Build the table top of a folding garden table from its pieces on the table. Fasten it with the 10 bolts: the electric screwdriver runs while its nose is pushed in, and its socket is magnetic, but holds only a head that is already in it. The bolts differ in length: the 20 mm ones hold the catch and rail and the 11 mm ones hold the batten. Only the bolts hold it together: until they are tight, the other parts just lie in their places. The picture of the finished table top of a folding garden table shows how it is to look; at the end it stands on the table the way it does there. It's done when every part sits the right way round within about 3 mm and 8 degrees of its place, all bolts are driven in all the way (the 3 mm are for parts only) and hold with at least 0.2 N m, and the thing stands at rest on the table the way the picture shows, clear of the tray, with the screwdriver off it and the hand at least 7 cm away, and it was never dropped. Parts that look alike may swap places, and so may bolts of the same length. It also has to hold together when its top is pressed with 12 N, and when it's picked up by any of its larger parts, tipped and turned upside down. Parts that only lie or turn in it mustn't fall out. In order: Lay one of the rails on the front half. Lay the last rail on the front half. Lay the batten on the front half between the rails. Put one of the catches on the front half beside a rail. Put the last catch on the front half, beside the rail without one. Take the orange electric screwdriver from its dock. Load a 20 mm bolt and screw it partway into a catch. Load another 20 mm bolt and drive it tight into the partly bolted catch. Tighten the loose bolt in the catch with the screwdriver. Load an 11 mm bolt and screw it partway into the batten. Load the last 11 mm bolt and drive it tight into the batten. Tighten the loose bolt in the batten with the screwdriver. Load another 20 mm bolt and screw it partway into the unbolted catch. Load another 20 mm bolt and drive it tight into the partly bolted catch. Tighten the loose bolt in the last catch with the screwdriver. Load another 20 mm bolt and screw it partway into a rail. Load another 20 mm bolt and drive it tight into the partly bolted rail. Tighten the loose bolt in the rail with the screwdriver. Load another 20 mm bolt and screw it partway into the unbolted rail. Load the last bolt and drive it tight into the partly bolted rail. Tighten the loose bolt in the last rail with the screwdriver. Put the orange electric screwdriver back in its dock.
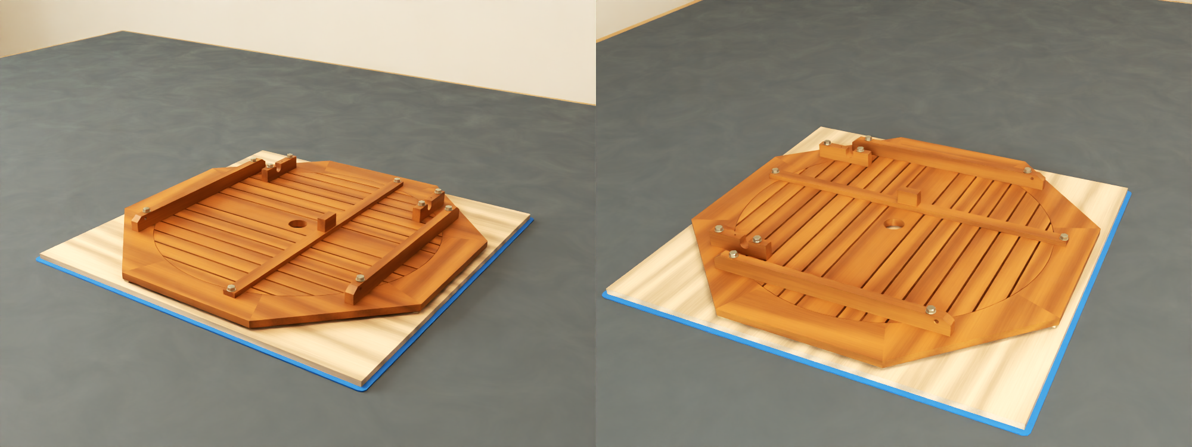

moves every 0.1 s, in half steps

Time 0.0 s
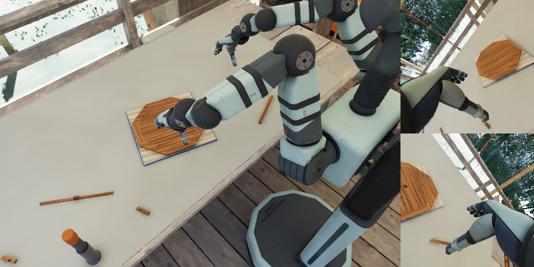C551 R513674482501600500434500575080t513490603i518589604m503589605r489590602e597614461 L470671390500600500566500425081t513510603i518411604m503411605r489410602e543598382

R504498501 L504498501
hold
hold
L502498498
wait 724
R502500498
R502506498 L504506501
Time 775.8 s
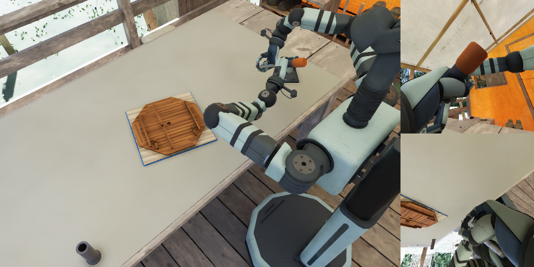C551 R549702500417516447538586467000t515533591i516543591m506537559r492535552e638657498 L583683485580518558521581446000t530445585i516469558m505470558r492473552e503675407

R502498496 Lm500491489
R502498496
hold
R501496494
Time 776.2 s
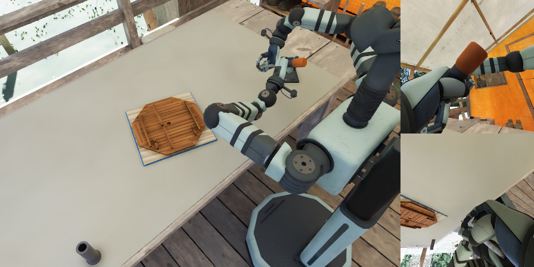C551 R549702500417517447538586467000t515533591i516543591m506537559r492535552e638657498 L583684485580518558521581446000t530445585i516469558m504470558r492473552e503675407

hold
R503498494
hold
Lr499489493
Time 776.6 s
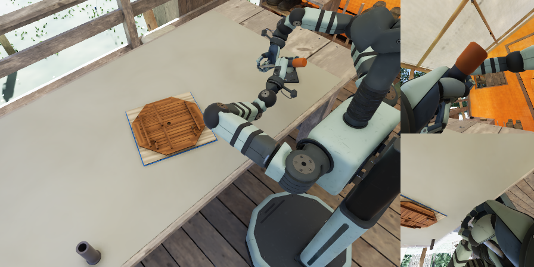C551 R550702499417517447538586467000t515533591i516543591m506537559r492535552e639657498 L583684485580518558521581446000t530445585i516469558m504470558r492473552e503675407

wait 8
Li502493488
Lr500490492
hold
hold
hold
hold
Lr499490492
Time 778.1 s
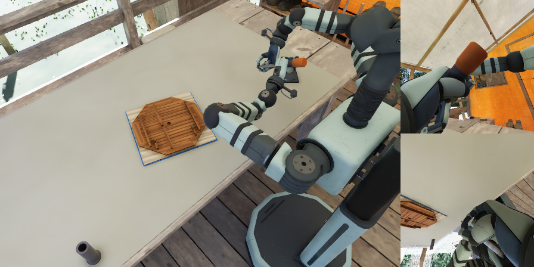C551 R549702499417517447538586467000t515533591i516543591m506537559r492535552e638657498 L583684485580518558521581446000t530445585i517469558m504470558r492473553e503675407

hold
hold
hold
hold
Lm501491490
hold
hold
hold
hold
hold
Lm500491489
hold
hold
hold
hold
hold
hold
Lm500491489
Lr499490492
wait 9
Li501492489
hold
hold
hold
hold
hold
hold
hold
hold
Li502493488
hold
hold
hold
hold
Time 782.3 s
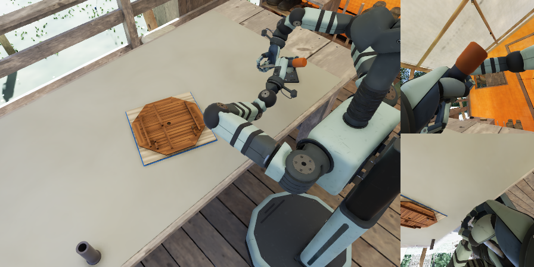C551 R549702499417517447538586467000t515533591i516543591m506537559r492535552e638657498 L583684485580518558521581446000t530445585i517469559m505470558r492473553e503675407

Rt500501500i500499500
Rt500499500i500501500
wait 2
Rt500498500i500502500
Rt500497500i499503500
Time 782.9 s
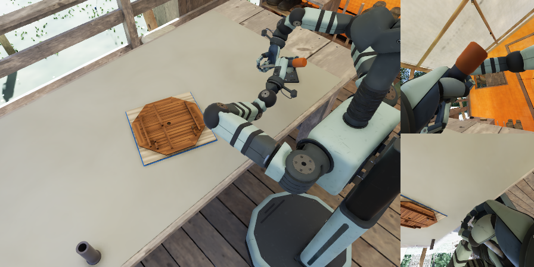C551 R549702499417517447538586467000t515531591i516545591m506537559r492535552e638657498 L583684485580518558521581446000t530445585i517469559m505470558r492473553e503675407

Rt500494500i499507500m500500501r500500502
Ri499507500m500500502r500499503
Rt500497500
Rm499500502
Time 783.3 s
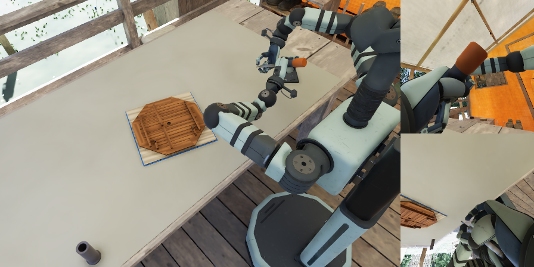C551 R549702499417517447538586467006t515526591i515552591m506537561r492534555e638657498 L583683485580518558521581446000t530445585i517469559m505470558r492473553e503675407

Rr500500501
hold
Rm500500501
hold
hold
hold
Li501493488m500491488
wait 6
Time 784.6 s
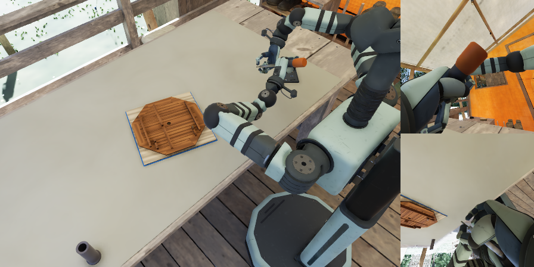C551 R549702499417517447538586467006t515526591i515553591m505537562r492534555e638657498 L583684485580518558521581446000t530445585i516469558m504470558r492473553e503675407

Lm500491489
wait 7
Li502493488
hold
hold
hold
hold
hold
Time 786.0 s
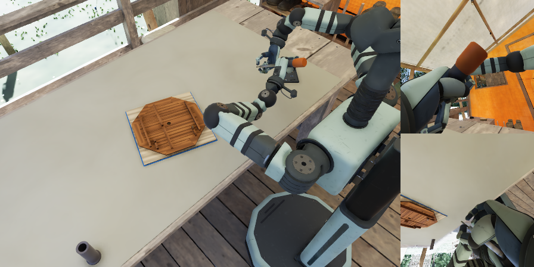C551 R549702499417517447538586467006t515526591i515553592m505537562r492534555e638657498 L583684485580518558521581446000t530445585i517469558m504470558r492473553e503675407

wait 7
Lm501491489
hold
hold
hold
hold
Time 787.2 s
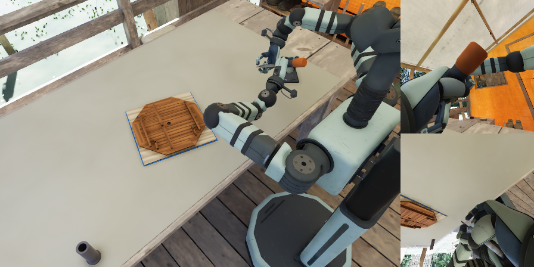C551 R549702499417517447538586467006t515526591i515553592m505537562r492534555e638657498 L583684485580518558521581446000t530445585i517469558m505470558r492473553e503675407

hold
hold
hold
hold
hold
Lm500491489
hold
hold
hold
hold
Lm500491490
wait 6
Lm500491489
hold
Li501493488
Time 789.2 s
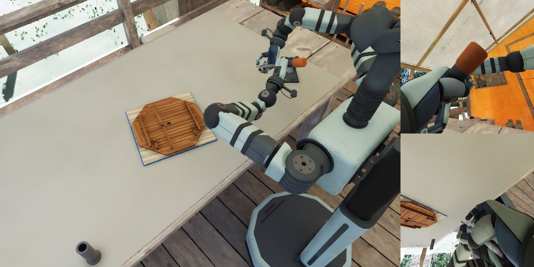C551 R549702499417517447538586467006t515526591i515553592m505537562r492534555e638657498 L583684485580518558521581446000t530445585i517469559m504470558r492473553e503675407

hold
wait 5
R504498499 L503496494
R510496503 L508490487
R516498504502498500500 L501488480498500498500
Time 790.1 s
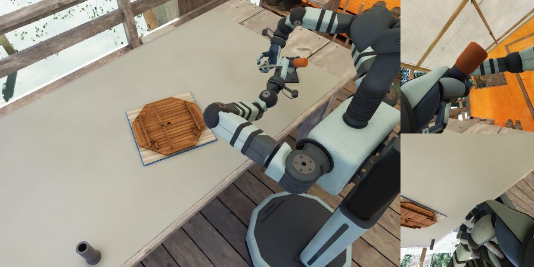C551 R550701500417517447538586467006t515526591i515553592m505537562r492534555e639657498 L584683484580518558521581445000t530445585i516469559m504470558r492473553e503674407

R518500500506492503500 L475492475493500493500r500489493
R508506487512484504500 L449500471487502488500
R490514468517478506500 L429504469484504486500
R475518456521474507500 L418504465480504483500r499490492
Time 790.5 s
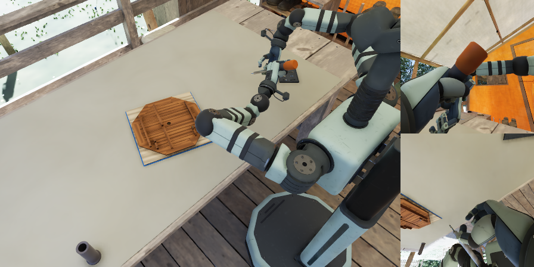C551 R551704496423519439538590481006t515526591i515553591m505537562r492534555e638655497 L572683478582516555528573437000t530445585i516469559m504470558r493472553e497672398

R471520456521474507500 L412506462478502483500
R469520456521474509500 L410506460478502481500
R472522454521474509500 L412508462480504481500i502493488
R472520454523472509500 L412508464480504481500
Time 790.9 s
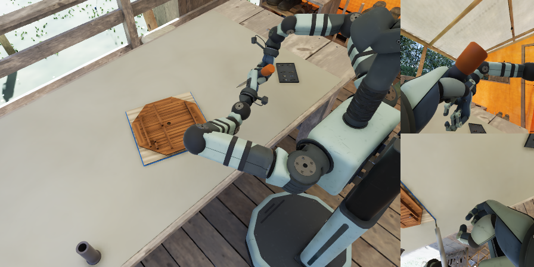C551 R546708488434525429535594500006t515526591i515553592m505537562r492534555e632653496 L555684471585512551535560428000t530445585i517469559m504470558r492472553e488670381

R472520454523472509500 L410508464478502483500
R470518452521474509500 L408508464478502483500e484498417
R472518454521474507500 L410510464478502481500
R472518454521474507500 L410512464478504481500
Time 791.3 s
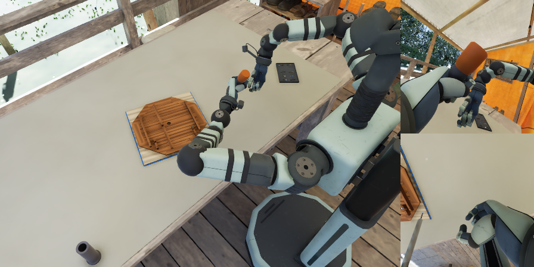C551 R540713478448534422527594522006t515526591i515553592m505537562r492534555e624651494 L536687464587507548541542419000t530445585i517469559m504470558r492472553e485669363

R469518456521474509500 L412510464480504483500
R471520456521474509500 L412508466480502483500
R472520454523472509500 L412506466478502483500
R472520452523474509500 L412506466478504483500r499490491
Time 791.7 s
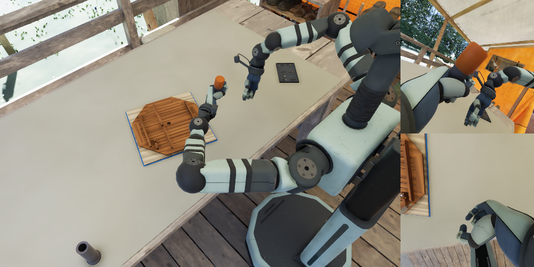C551 R532719467464546419513589544006t515526591i515553592m505537562r492534555e614649490 L513689455589501545544520412000t530445585i517469559m504470558r492472553e485669350

R474520454521474509500 L413508469480504483500
R477518459519476509500 L421510472482502484500
R480514467515480506500 L435514475484502486500
R487510474512484504500 L452520480487502490500
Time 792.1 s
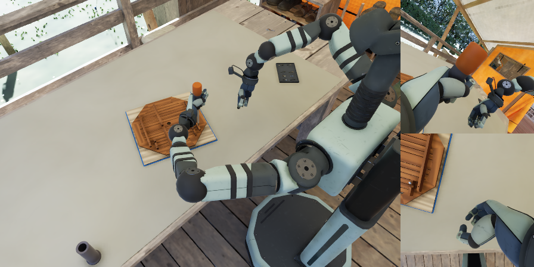C551 R527723459475554420500583556006t515526591i515553592m505537562r492534555e605647485 L496692449590496543543503410000t530445585i517469558m504470558r492473553e485671345

R492506483510490503500 L475528487493500495500
R497502490 L493532495
R501498496502498502500 L502526500
L504518501
